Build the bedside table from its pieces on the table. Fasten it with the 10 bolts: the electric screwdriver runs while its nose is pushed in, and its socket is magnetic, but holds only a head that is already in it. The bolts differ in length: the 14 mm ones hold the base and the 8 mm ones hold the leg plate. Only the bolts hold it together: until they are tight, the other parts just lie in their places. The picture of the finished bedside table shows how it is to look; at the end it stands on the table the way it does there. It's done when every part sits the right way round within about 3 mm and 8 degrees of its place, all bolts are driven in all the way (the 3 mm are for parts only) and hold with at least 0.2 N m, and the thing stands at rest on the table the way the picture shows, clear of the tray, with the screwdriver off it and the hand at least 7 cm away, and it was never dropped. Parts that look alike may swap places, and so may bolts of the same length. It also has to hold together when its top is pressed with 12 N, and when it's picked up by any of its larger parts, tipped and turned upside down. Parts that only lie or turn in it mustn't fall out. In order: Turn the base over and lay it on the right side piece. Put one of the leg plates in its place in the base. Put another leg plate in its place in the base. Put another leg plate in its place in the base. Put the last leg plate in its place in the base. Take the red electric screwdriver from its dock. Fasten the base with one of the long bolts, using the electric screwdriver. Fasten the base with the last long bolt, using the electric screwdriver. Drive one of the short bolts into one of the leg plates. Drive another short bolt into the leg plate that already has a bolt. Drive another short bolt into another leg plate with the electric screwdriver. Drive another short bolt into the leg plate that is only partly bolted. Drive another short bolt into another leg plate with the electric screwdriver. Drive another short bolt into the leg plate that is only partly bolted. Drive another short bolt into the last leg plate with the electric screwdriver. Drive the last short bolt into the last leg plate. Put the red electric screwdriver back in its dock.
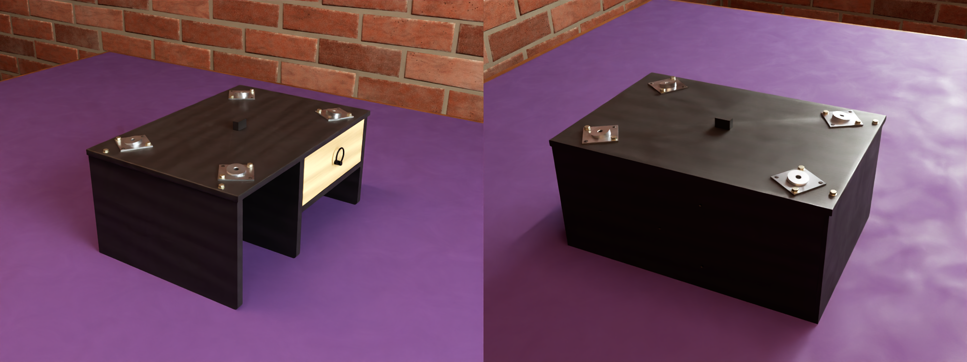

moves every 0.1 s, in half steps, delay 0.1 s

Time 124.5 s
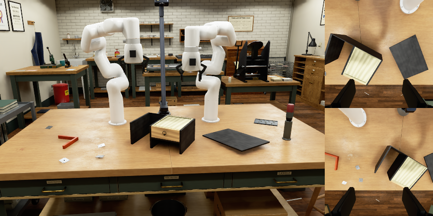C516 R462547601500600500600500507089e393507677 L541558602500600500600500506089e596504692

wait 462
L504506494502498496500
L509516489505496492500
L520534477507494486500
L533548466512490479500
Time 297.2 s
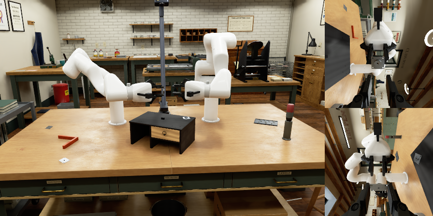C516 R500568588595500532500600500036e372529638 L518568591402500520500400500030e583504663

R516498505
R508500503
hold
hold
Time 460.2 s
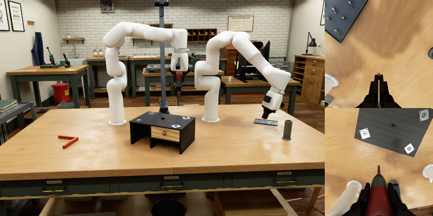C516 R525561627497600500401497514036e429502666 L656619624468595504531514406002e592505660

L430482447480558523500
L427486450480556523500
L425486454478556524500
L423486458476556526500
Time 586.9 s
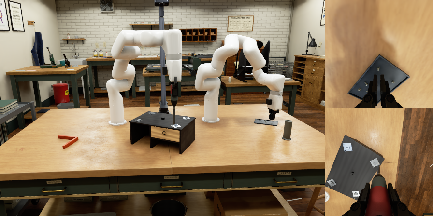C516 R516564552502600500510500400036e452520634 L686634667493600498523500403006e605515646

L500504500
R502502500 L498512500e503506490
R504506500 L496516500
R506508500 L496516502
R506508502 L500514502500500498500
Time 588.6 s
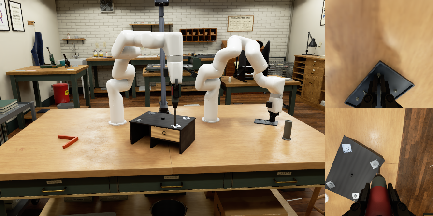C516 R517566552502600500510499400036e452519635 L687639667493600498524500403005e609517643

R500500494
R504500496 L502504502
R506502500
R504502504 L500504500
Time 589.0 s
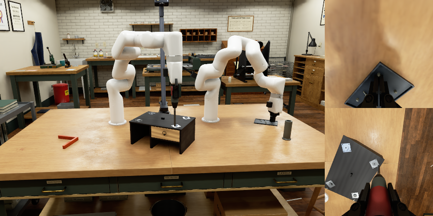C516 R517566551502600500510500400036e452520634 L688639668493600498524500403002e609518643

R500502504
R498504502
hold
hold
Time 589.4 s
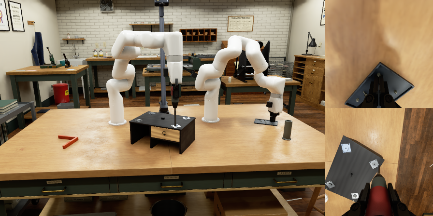C516 R517566552502600499510499401036e452519635 L688639668493600498524500403002e609518643

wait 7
R500500502
R500498502
R498496502
hold
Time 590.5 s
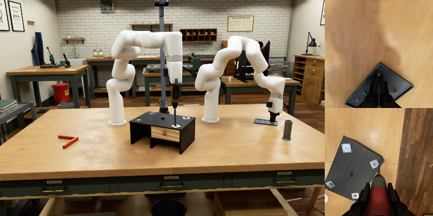C516 R517566552502600500510499400036e452519635 L688639668494600498524500403002e609518643

hold
R500498498
R498498498
hold
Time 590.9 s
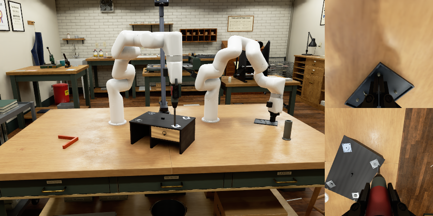C516 R517566552502600500510500400036e452519635 L688639668494600498524500403002e609518643

R498500498
R502500498
R504500500
R506500502
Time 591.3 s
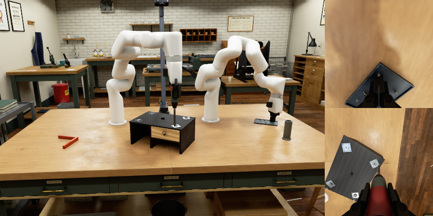C516 R517566551502600500510500400036e452520634 L688639668494600498524500403002e609518643

R502500504
R498500506
R496500502
R496500496
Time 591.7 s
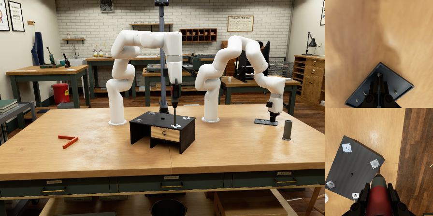C516 R517566552502600500510499400036e451519635 L688639668494600498524500403002e609518643

R499500492
R503500492
R506500498
R506500504
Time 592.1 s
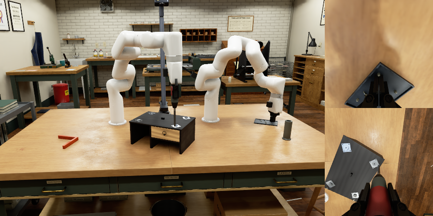C516 R517566551502600500510500400036e452520634 L688639668494600498524500403002e609518643

R501500508
R498502506
R494502500
R492496495
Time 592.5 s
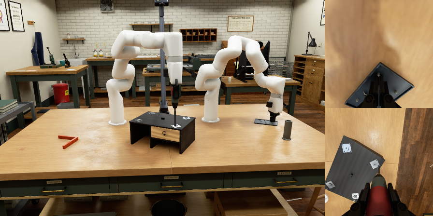C516 R517567552502600499510499401036e451519635 L688639668494600498524500403002e609518643

R496496494
R503498492
R502500498
R500500504
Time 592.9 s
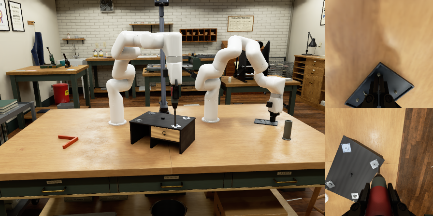C516 R517567551502600501510501401036e452520634 L688639668494600498524500403002e609518643

hold
hold
hold
hold
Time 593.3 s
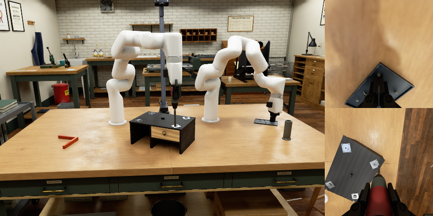C516 R517567552502600500510500400036e451519635 L688639668494600498524500403002e609518643

hold
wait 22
R500500500
R500506500
R500512500
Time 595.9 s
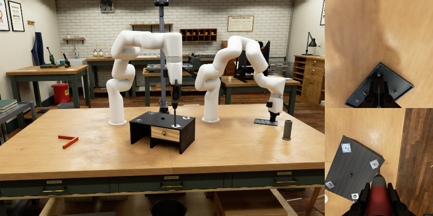C516 R517567552503600500510500400036e451519635 L688639668494600498524500403002e609518643

R500516500
R500516500
R500514500
hold
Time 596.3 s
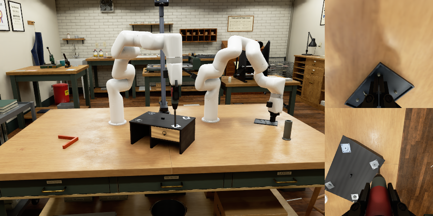C516 R517568552503600500510500400036e451519635 L688639668494600498524500403002e609518643

R498516500
R498514500500500502500
hold
hold
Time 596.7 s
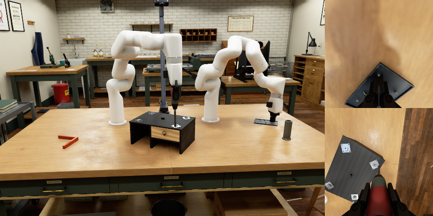C516 R517568552503600500510500401036e451519635 L688639668494600498524500403002e609518643

R498516500
hold
R498516500
R500516500
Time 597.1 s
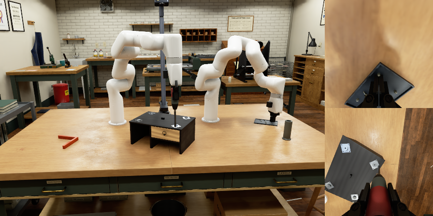C516 R517568552503600500510500401036e451519635 L688639668494600498524500403002e609518643

hold
R498516500
R498518500
hold
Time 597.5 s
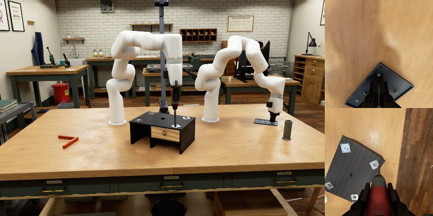C516 R517568552503600500510500401036e451519635 L688639668494600498524500403002e609518643

hold
L498496500
L496484498500502502500
R498518500 L491468487500510504500
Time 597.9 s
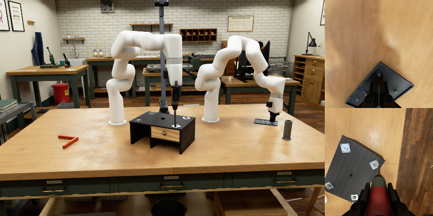C516 R517569552503600500510500401036e451519635 L688638668493600498523500403002e609517643

L480460476500520506500
L463458459499532512500
L448460444501542516500e454478519
R498518500 L443462432501548518500
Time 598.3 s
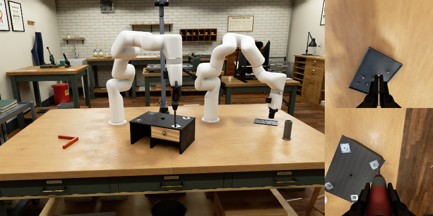C516 R517569552503600500510500401036e451519635 L680628659486599500500500400002e599511649

L441470427499550520500
L446472422497546520500
R498518500500502502500 L446474414495546520500
L450478414493542518500
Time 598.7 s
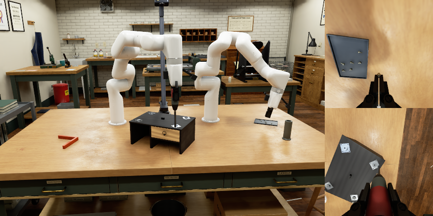C516 R517569552502600500510499401036e451519635 L669623644475597505469497405002e594508653

L450480412493542518500
L446480414493542519500
L444480420491540519500
L439482427489540519500e493504487
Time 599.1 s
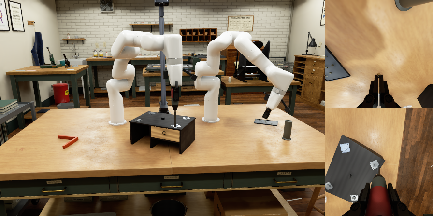C516 R517569552502600500510499401036e451519636 L656618624463593509439484422002e593508653

L433484431486542521500
L425484432486544523500
L422484440484542523500
L418484446482542525500
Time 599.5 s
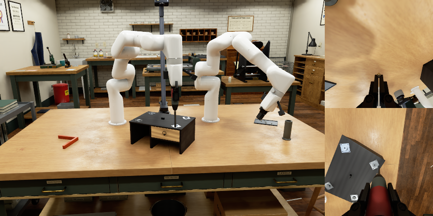C516 R517569552502600500510499401036e451519636 L643615611454588513423469444002e591508652

L413482451480542525500
L409482461480542525500
L404484469478542526500
L402486475476542528500
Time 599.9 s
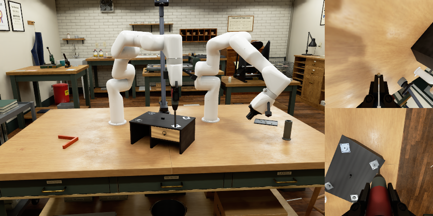C516 R517569552502600500510499401036e451519635 L623611601444581517418448476002e590508653

L401486477474540530500
L399488482474540530500
L398490490472538530500
L398490496470538530500
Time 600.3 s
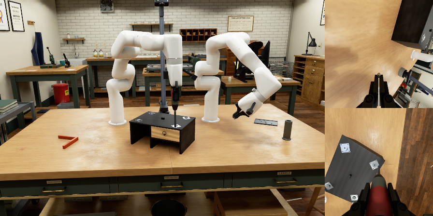C516 R517569552502600500510499401036e451519635 L598608597432570522433428518002e589507656

L402490501470536532500
L403492511468534532500
R498520500 L406494517465532534500
L406496523463532533500
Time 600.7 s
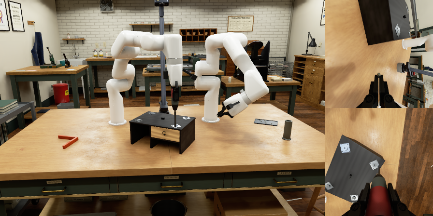C516 R517569552502600500510499401036e451519635 L580606599424560525456424548002e587506658

R498518500 L405496531461532535500
L409498537459530535500
R498520500 L409502543459528537500
L414504548459526537500
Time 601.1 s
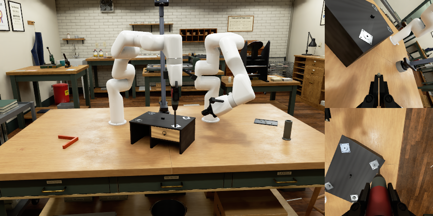C516 R517569552502600500510499401036e451519636 L559605606416547529491436576002e586505661

L420504550457524537500
L426508557457520537500
L429510563459518537500
L444510552468514530500
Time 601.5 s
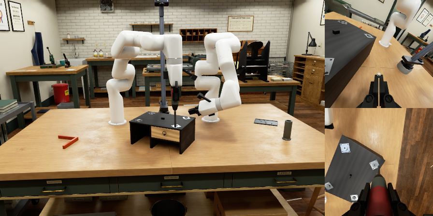C516 R517569552502600499510499401036e451519636 L541607618411532532520465591002e585504663

L455510541476510520500
L468508526485506511500
L483504511
hold
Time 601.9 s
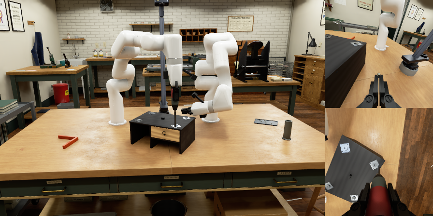C516 R517569552502600499510499401036e451519636 L532609626409525534530483594002e583504662

L498500500
hold
hold
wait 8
R498518500
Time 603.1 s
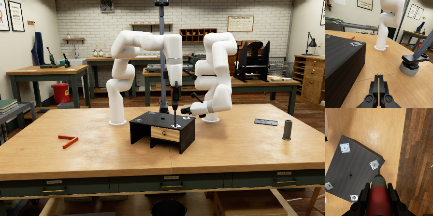C516 R517569552502600499510499401036e451519636 L532609626409525533530483594002e583504662

R498510498
R498500498
R498492498
R498484500
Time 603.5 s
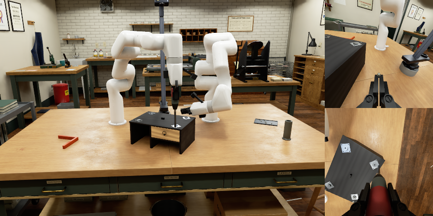C516 R517568552502600500510500401036e451519635 L532609626409525533530483594002e583504662

R500478506
R501472514
R505478536
R508482559
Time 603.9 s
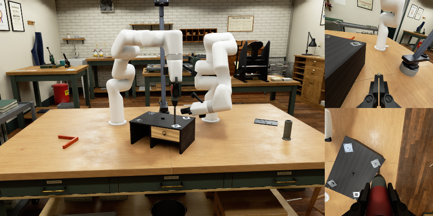C516 R517564554501600499510499401036e451519636 L532609626409525533530483594002e583504662

R510476579
R509480593
R511488599
R511490599
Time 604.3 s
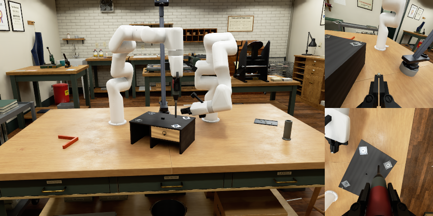C516 R520560575501600499510499401036e443509649 L532609626409525533530483594002e583504662

R509488599
R511492599
R513498597
R513502599
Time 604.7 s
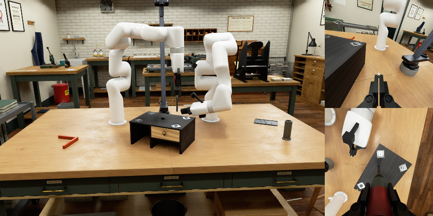C516 R522559594501600499510499401036e437505657 L532609626409525533530483594002e583504662

R513500597
R511500595
R507506593
R508510583
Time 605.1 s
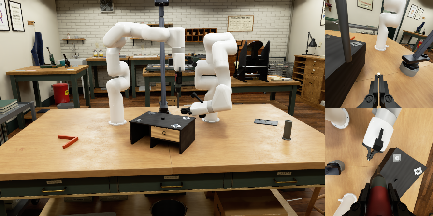C516 R524560615501600499510499401036e430503665 L532609626409525533530483594002e583504662

R505510563
R505504538
R503500518
hold
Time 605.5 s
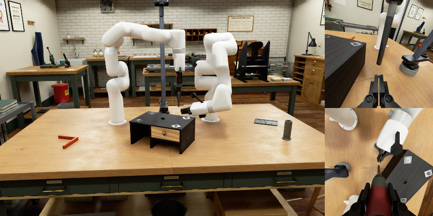C516 R525562627501600499510499401036e426502668 L532609626409525533530483594002e583504662

hold
hold
hold
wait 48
L496498500
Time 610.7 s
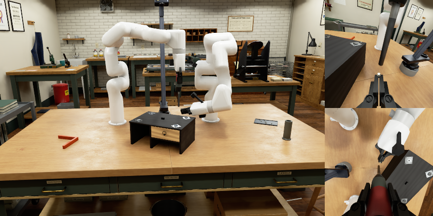C516 R525562627501600500510499401036e426502668 L532609626409525533530483594002e583504662

L490494501498500498500
L486490503498500496500
L486490505498500496500
L488492503498502496500
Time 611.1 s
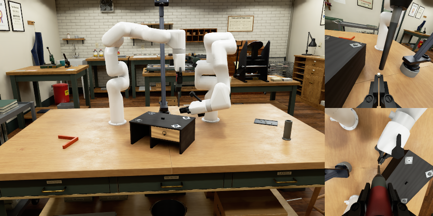C516 R525562627501600500510499401036e426502668 L530607626410527533529483594002e584504665

L494494502
L500494500
L502494500
L502494498
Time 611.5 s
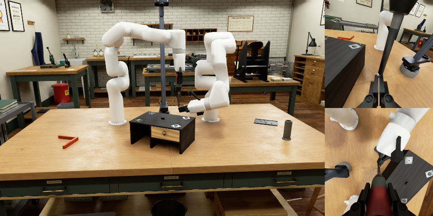C516 R525562627501600500510499401036e426502668 L529606626410529534530483594002e584503668

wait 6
L500498500
hold
L500498502
L500498504
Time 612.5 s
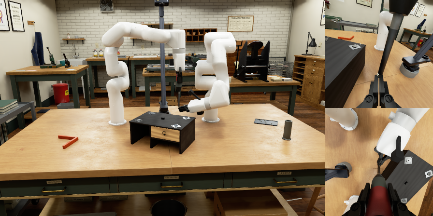C516 R525562627502600499510499401036e426502668 L529605626410529534530483594002e584503669

L500498504
L500498506
R500500500500520500500 L500498504496500504500
R500500498500558500500 L500500500490500505500
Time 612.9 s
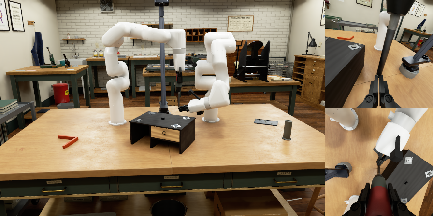C516 R525562627501600500510500401036e426502668 L529605627410529534530483594002e585503670

R500500498500586500500 L500500498486500505500
R500500500500598500500 L500500498486500505500
R500500500498600500500 L498498496488500503500
R500500500498606500500 L498498496488500503500
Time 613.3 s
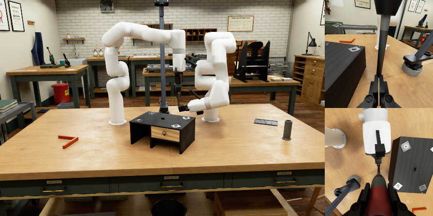C516 R525562627501600499455500411036e426502668 L529605627409529531530493595002e585503671

R500500502500610500500 L498498498490500503500
R500500502500608498500 L498500500
R500500502500608498500
R500500500502610498500
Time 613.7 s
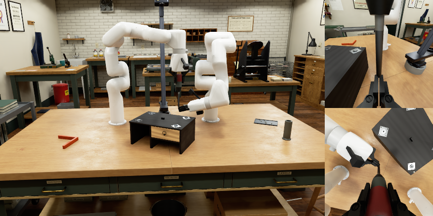C516 R525562627500600498404499472036e427502669 L528605627409529529530500595002e585502672

R500500500502576498500
R502500502502512498500 L498498498
R502500502500478498500
R502500502
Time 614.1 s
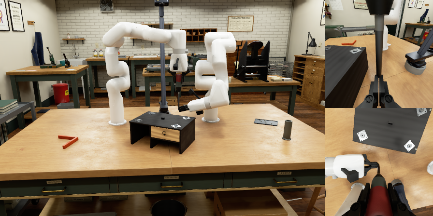C516 R525562627499600498402499521036e427502668 L528605627409529529530500595002e585502672

R502500502502494498500
hold
hold
hold
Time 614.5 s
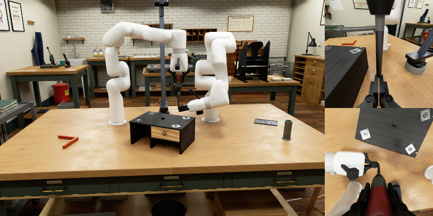C516 R525562627498600498401499514036e427502668 L528605627409529529531500595002e585502672

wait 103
L500498500500498502514
L500498500500498500504
L500498498500500500500
R498496496 L504498498
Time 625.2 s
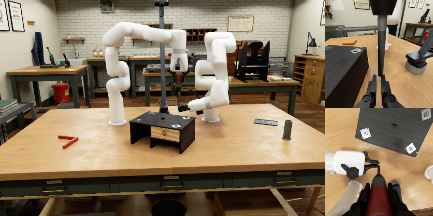C516 R525562628499600499401499514036e427502668 L528605626409529528530500595010e586502672

R498490494 L512500497
R498482478 L527500490502498498500
R499474458 L541502483506496494500
R495478435 L556506472515492489500
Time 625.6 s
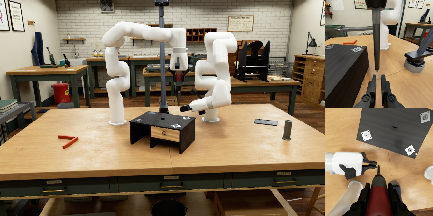C516 R525560625499600499401500514036e428502668 L532605625409530528529499596010e586502672

R492484419 L567510463528488480500
R491490405 L572512453538484473500
R491492401 L576514452545480467500
R493496405 L575514457545476467500
